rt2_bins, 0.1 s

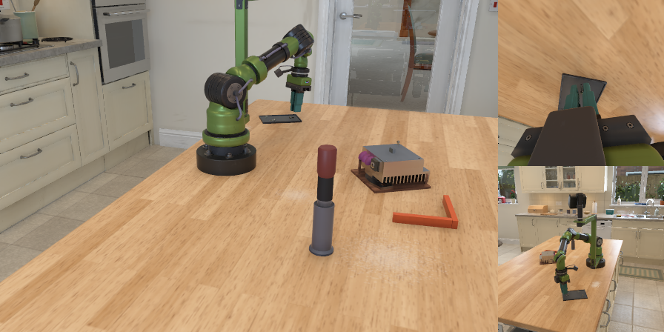R 71 542 41, -6 -7 -100, 77 -64 0, 11. Camera 464 -1164 485, -30 88 -36, 95 32 0

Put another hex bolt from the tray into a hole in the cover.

0 128 127 128 128 128 128 225
